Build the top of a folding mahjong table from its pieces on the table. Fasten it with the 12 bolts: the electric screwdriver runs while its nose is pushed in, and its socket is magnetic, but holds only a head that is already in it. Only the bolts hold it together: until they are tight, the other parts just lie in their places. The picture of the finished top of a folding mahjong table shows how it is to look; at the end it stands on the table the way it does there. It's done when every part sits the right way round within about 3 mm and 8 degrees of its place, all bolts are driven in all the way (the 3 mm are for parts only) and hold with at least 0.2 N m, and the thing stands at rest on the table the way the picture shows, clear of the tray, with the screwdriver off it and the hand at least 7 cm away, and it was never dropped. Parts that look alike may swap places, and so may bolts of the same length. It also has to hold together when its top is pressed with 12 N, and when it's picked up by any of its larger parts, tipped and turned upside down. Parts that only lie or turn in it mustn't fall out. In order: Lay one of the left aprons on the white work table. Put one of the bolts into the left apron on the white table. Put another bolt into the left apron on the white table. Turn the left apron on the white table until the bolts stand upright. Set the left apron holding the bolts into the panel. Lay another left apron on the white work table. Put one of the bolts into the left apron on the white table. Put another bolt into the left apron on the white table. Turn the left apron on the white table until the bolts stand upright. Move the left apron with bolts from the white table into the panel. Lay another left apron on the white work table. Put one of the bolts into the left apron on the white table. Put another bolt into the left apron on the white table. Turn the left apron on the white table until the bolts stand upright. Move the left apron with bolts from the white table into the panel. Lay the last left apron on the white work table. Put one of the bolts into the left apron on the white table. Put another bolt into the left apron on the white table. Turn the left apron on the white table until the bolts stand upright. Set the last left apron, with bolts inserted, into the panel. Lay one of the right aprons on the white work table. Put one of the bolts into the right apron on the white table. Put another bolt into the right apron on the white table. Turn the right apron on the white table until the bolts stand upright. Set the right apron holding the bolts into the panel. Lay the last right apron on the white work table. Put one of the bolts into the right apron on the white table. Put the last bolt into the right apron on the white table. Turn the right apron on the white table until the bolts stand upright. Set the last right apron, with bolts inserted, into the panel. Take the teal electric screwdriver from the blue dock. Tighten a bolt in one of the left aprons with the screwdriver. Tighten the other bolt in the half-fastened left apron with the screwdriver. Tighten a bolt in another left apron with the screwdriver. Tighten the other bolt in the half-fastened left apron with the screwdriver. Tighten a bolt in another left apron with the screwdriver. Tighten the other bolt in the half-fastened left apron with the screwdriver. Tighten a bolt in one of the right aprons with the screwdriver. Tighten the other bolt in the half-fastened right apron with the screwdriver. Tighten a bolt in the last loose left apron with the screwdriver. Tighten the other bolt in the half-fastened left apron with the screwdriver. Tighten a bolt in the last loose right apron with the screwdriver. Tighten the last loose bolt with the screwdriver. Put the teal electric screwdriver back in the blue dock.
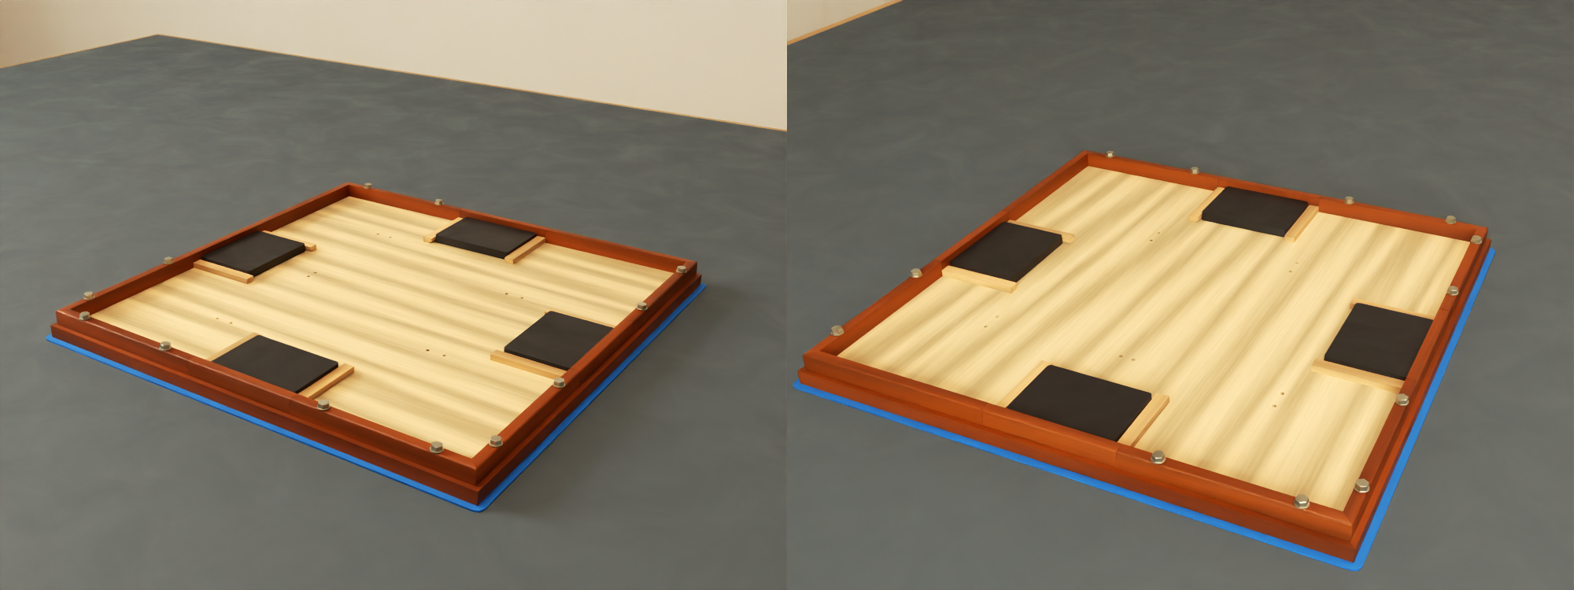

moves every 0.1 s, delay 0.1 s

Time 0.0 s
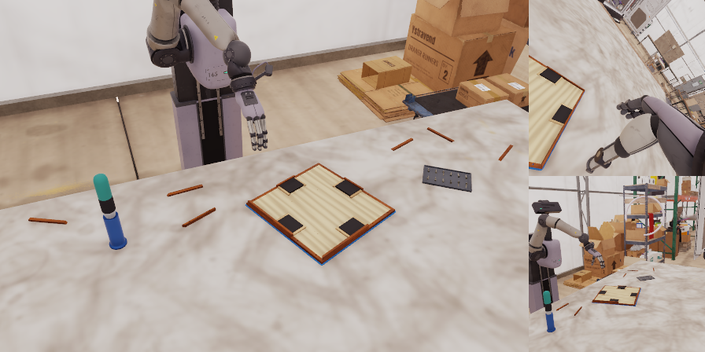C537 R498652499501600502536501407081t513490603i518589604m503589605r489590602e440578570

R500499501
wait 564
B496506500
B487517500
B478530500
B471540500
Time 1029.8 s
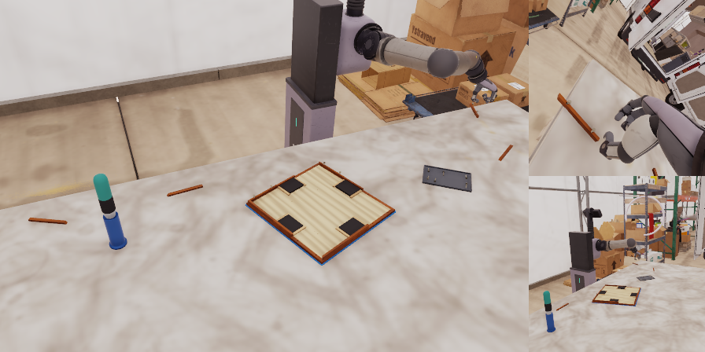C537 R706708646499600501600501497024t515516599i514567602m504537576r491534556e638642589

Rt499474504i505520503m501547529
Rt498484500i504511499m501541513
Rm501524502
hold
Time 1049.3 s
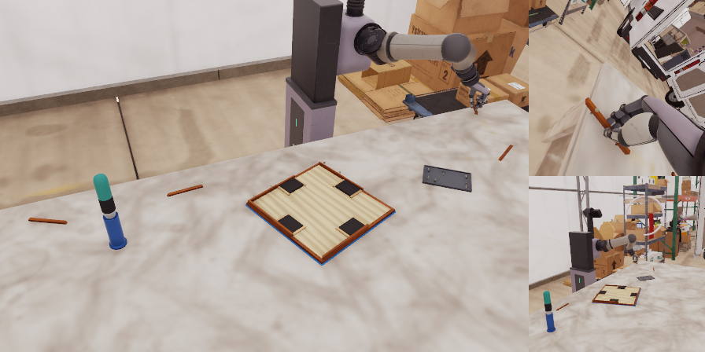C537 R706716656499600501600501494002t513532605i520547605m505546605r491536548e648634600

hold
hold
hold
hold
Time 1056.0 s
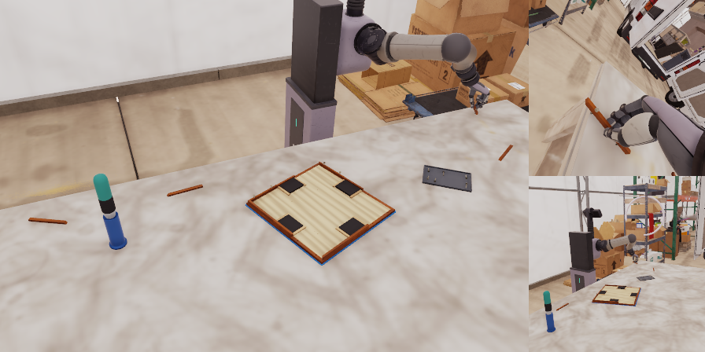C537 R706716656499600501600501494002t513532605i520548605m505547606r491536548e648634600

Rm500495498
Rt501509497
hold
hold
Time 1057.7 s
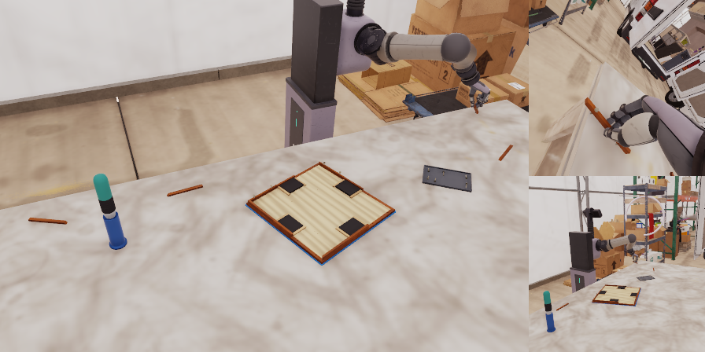C537 R706714655499600501600501494002t513532605i520548605m506546606r491536548e648634599

R501460489500503500500
R502468476500505500500e477518477
R503481464500508500500e475543471
R503491459500509500500e475564472
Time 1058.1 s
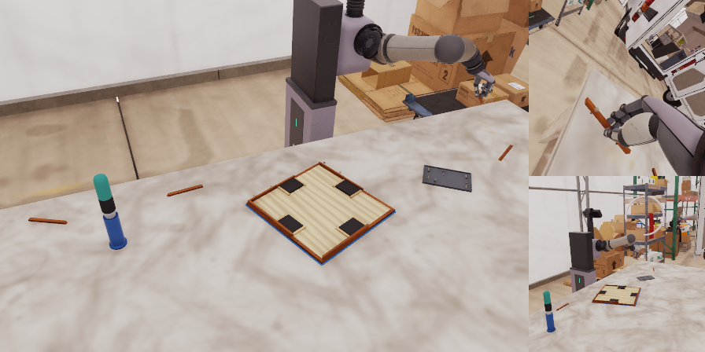C537 R706702652499600501600501492002t513532605i520547605m506546606r491536548e641635594

R504497456499510500500
R503500454499510500500t502509497e476566487
R503500450499511500500e476551492
R503500444499512500500
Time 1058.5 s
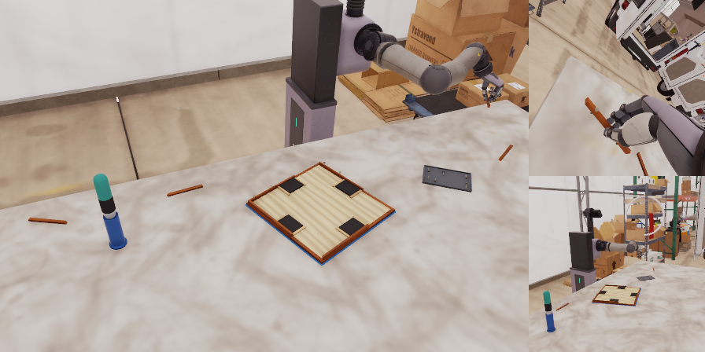C537 R708699635499600502598501480002t513532605i520548605m506546606r491536548e631662585

R504498440499513500500t501508497
R505498439499514500500t500505498i499497499
R506499438499514500500
R506500438499514500500t499504499
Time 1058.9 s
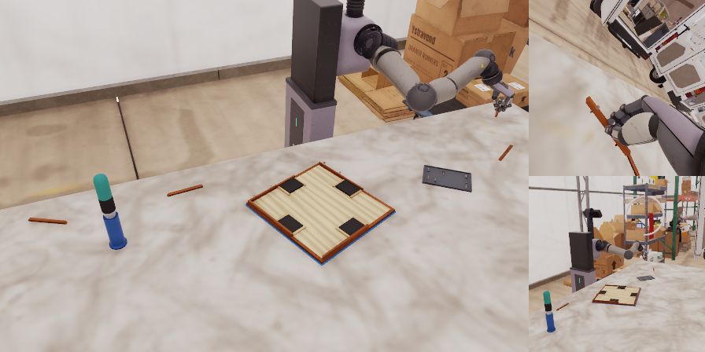C537 R710699617499600502594501467000t514537603i520546605m506544605r491536548e625670584

R506500438499513500500
R505499439499513500500
R505499439500513500500
R506499438500514500500
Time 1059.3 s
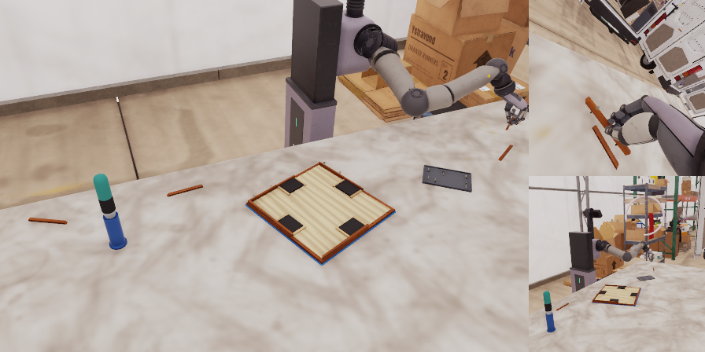C537 R713699593500600502587501451000t514536604i519546605m506544605r491536548e621673584

R506499438499514500500
R506499438499514500500
R506499440499513500500
R506499443499513499500
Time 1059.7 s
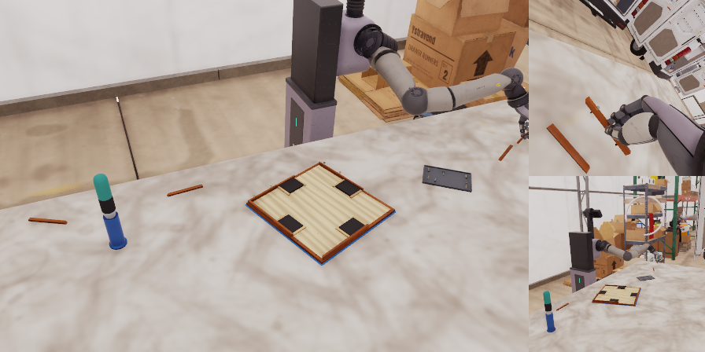C537 R715699574500600502579502439000t514536604i519546605m506544605r491536548e622671583

R506498449499511499500
R505498457499509499500
R503498468499507500500t499505498
R502499478499505500500
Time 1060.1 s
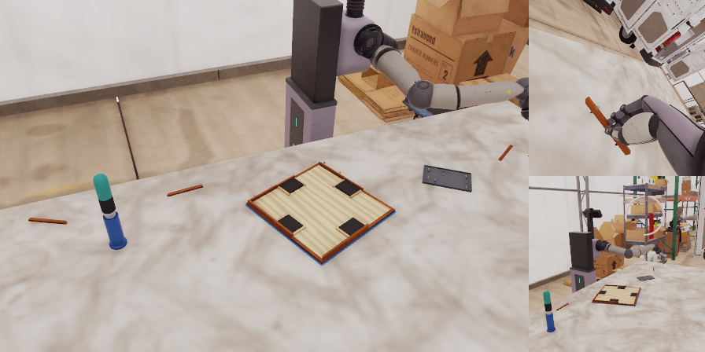C537 R717699555500600502570502428000t514536604i519546605m506544605r491536548e626665583

R501499489
R500499496
hold
hold
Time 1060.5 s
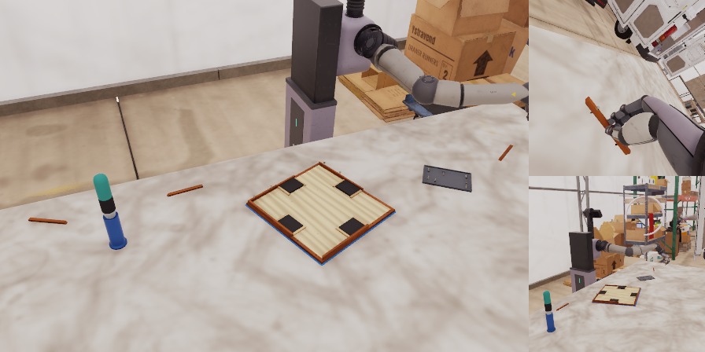C537 R718699549500600502566501425000t513536604i519546605m506544605r491536548e628662584

R500499501
hold
Rt499504498
B499500500
B494500500
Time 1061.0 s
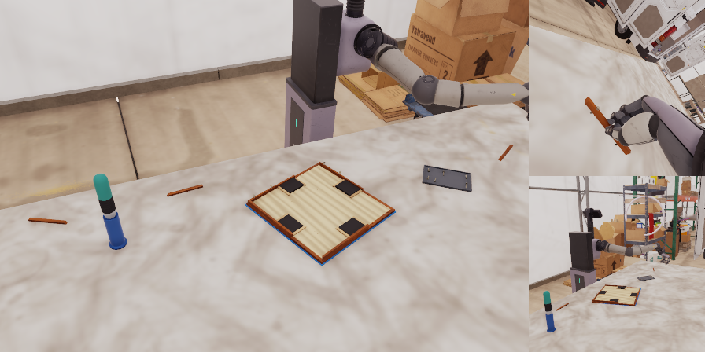C537 R718699549500600502567501425000t513536603i519545605m506544605r491536548e628662584

B486500500
Ri500498500 B478500500
B471500500
B463500500
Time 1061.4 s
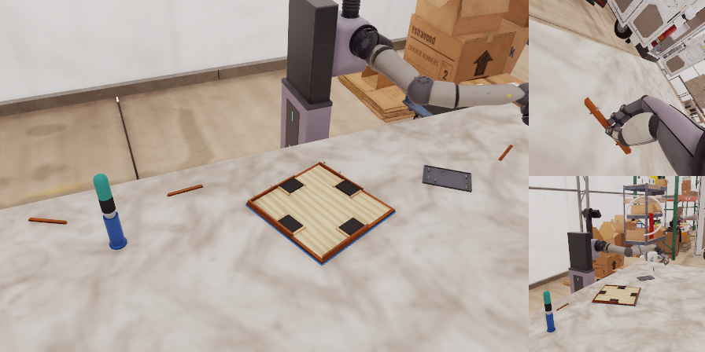C537 R711699546500600501567501425000t513536603i520546605m506544605r491536548e621662581

Ri500498499 B456500500
B450500500
B445500500
B440500500
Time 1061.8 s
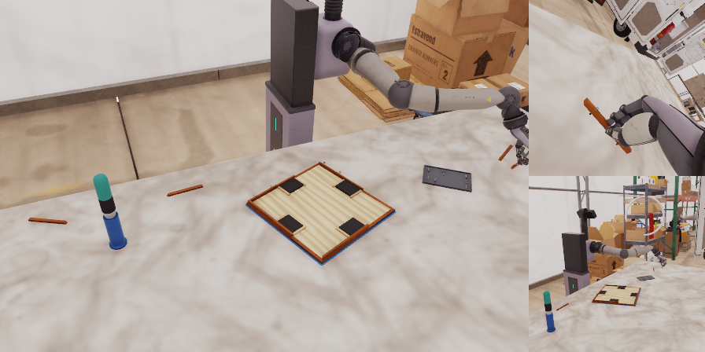C537 R694699540500600502567501425000t513536603i520545605m506544605r491536548e607662576

B436500500
B432500501
B429501501
B427501500
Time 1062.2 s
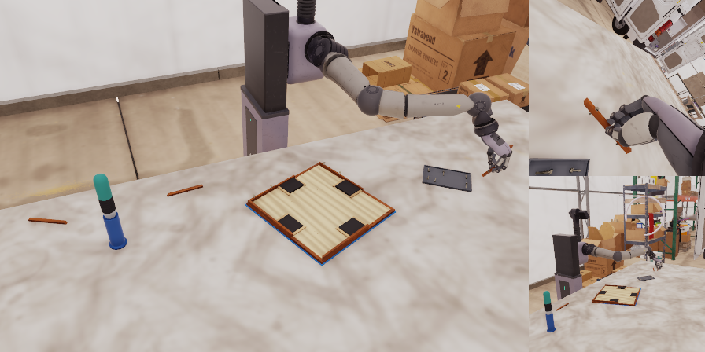C537 R669699530500600502567501425000t513536603i520545605m506544605r491536548e583662566

B427500500
B426500500
B427500500
B428500500
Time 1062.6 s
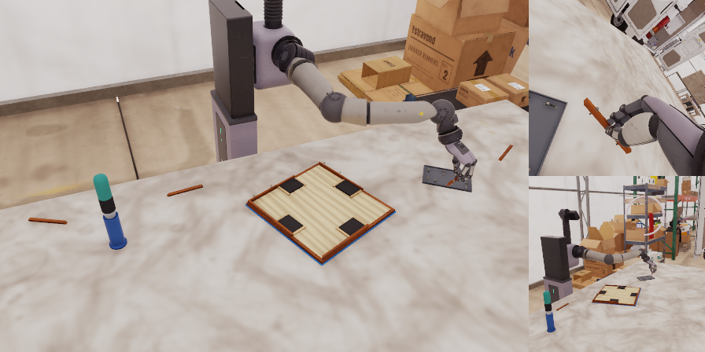C537 R636699517500600502567501425000t513536603i520545605m506544605r491536548e547662552

B430500500
Rt500504499 B433500500
B438500500
B442500500
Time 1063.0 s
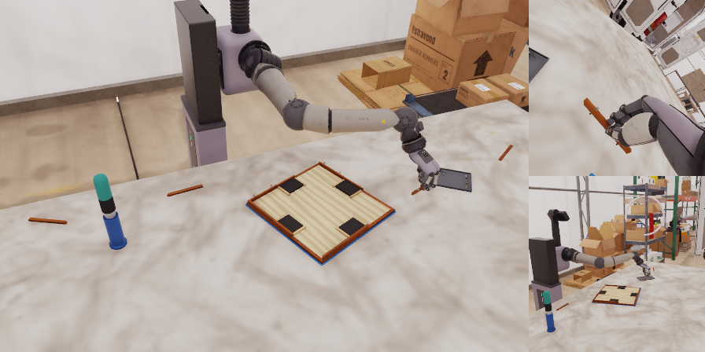C537 R610699507500600502567501425000t513536604i520545605m506544605r491536548e520662542

B447501500
B453501500
B460500500
B467500500
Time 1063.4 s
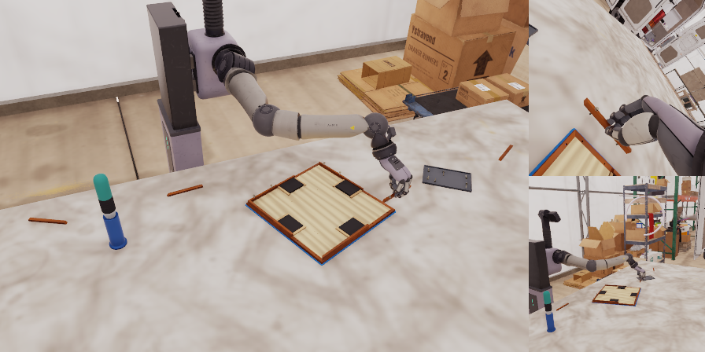C537 R591699500500600502567501425000t513536604i520545605m506544605r491536548e501662534

Rm499498499 B474500500
B481500500
B489500501
hold
